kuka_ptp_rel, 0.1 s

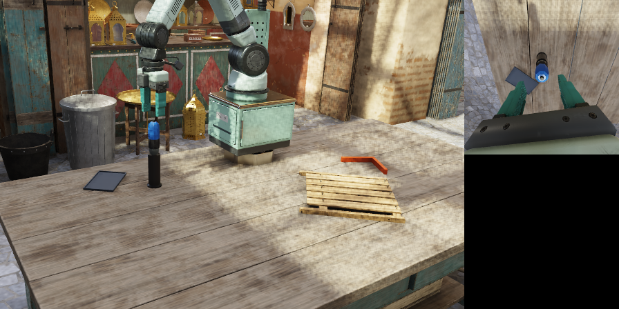R joints 99 25 25 117 -15 41 14, 79 -438 255, 0 0 -100, 98 19 0, 62. Camera 1391 -1048 645, -77 54 -35, 56 83 4

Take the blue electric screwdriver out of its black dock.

PTP_REL {A1 -0.05, A2 0.06, A3 -0.12, A4 0.04, A5 0.00, A6 -0.11, A7 0.20}
